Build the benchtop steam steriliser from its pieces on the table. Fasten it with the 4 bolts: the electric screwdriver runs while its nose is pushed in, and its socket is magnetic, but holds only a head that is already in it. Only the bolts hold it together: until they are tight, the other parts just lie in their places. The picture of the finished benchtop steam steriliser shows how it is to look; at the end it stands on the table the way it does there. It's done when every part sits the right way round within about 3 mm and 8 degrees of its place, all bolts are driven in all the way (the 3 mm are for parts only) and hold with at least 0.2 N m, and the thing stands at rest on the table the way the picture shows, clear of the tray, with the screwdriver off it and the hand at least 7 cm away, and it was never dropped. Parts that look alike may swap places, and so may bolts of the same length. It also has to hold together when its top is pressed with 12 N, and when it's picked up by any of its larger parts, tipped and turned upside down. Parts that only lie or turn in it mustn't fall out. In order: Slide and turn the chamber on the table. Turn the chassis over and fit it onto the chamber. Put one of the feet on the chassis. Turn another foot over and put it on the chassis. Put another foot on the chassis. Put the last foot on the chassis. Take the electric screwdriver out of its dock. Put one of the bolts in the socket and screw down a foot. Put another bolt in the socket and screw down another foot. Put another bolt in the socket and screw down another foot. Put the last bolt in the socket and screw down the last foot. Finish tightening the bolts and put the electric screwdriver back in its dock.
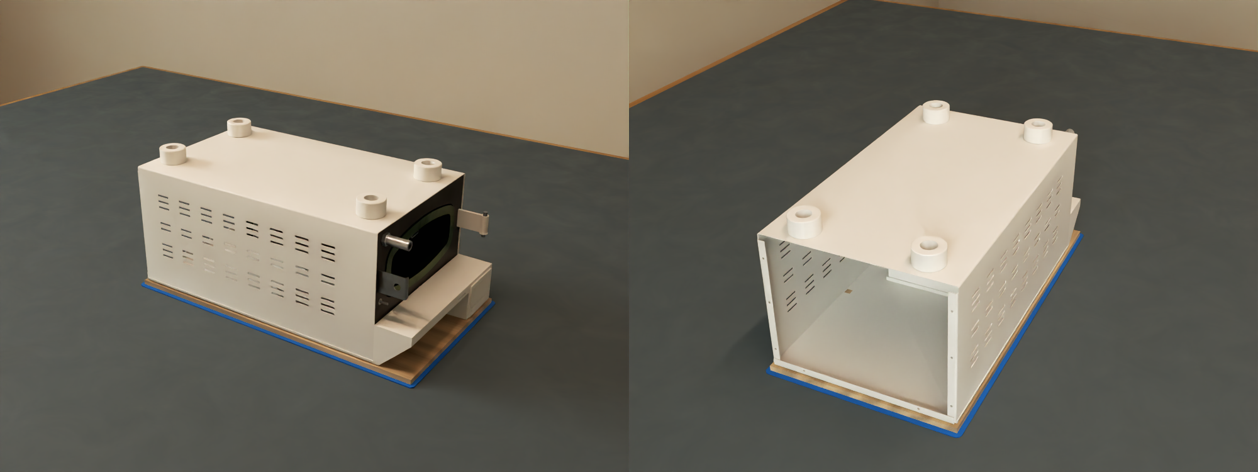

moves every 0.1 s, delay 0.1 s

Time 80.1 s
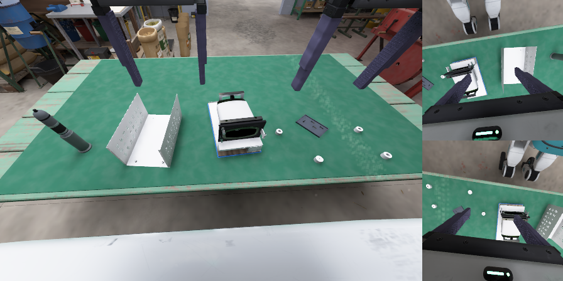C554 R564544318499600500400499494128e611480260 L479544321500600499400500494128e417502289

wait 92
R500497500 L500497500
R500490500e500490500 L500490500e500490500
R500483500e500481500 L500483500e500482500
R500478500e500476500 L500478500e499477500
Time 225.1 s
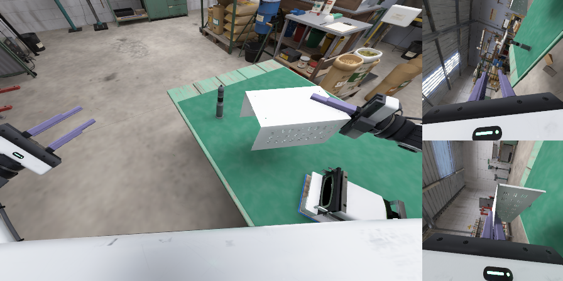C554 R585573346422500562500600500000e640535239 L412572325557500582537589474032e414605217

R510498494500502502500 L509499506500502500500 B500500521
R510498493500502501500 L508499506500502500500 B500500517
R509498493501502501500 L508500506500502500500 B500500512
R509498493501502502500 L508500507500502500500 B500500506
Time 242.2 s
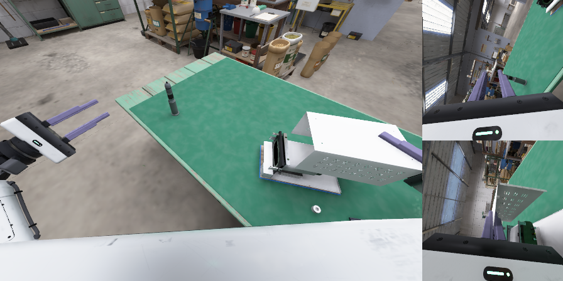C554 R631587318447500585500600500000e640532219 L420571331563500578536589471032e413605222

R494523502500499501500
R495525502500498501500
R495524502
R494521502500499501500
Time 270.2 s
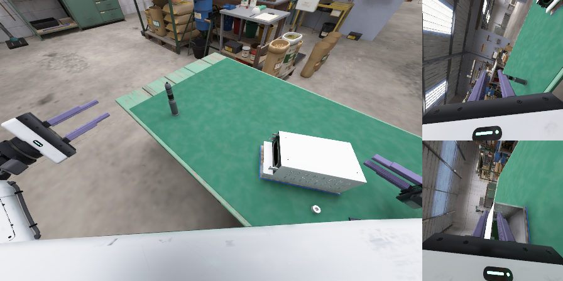C554 R645612310439511578514599497027e638548243 L420572331563500578536589472032e413605222

R504504481497489485500
R503505481497489486500
R504505480496489486500
R504505481496489485500
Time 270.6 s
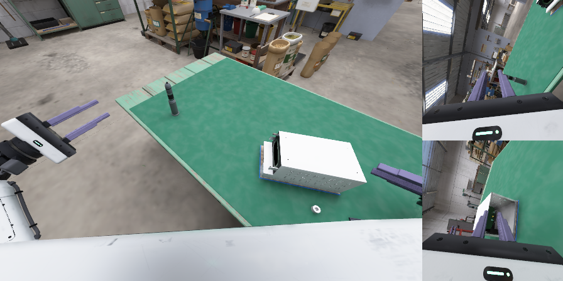C554 R646615301431529566537593497027e639544240 L420572331563500578536589472032e413605222

R503505481497489485500
R503505481497489485500
R502505482496490485500
R499506483496490486500
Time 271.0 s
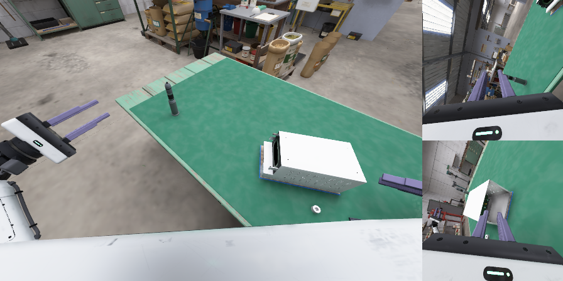C554 R648617293431549553558582500027e640535234 L420572331563500578536589472032e413605222

R495507484496489486500
R492509485496489486500
R489509486496489485500
R485509487496489485500
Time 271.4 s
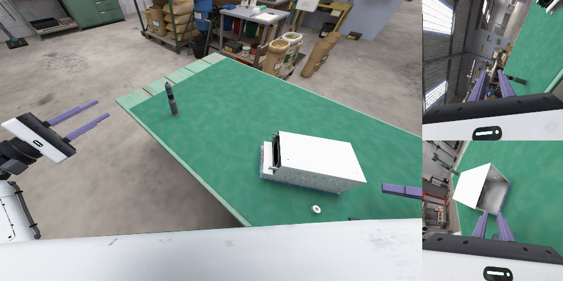C554 R645620286436566539574567506027e640527225 L420572331563500578536589472032e413605222

R482509490497489485500
R478510491497489486518e496484483
R475510492496489486500
R473510495496490486500
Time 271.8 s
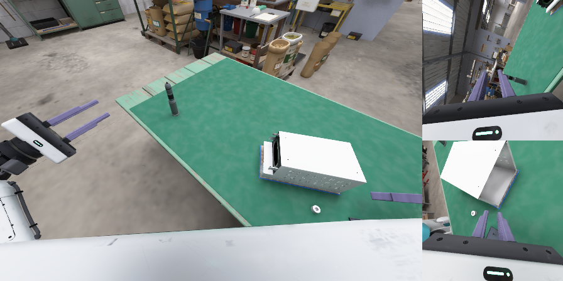C554 R636625281448581525585550517027e639520218 L420572332563500578536589472032e414605222

R471510495496490485500
R469510496496489485500
R469509495496489486500
R470509494497489486500
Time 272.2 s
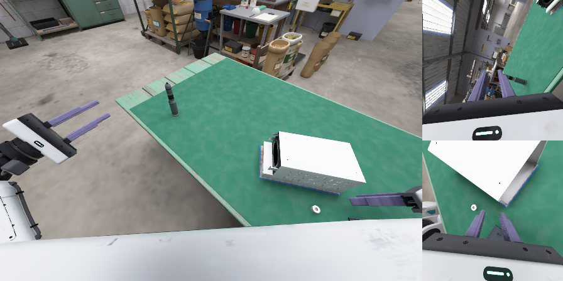C554 R623630279465593513591530529045e637512220 L420572332563500578536589472032e414605222

R470509494497489486500
R469508495496489486500
R470508496496490486500
R473508496497491487500
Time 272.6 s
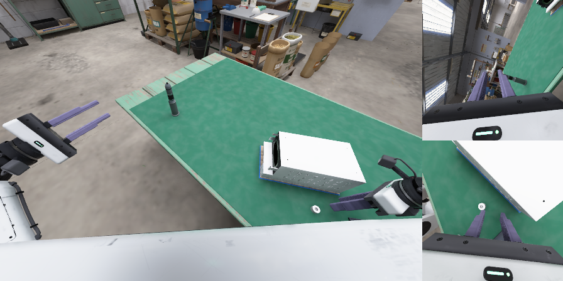C554 R610633277485599503589513543045e638512229 L420572331563500578536589472032e414605222

R478507497498492489500
R485505498499495492500
R492503500499497495500
hold
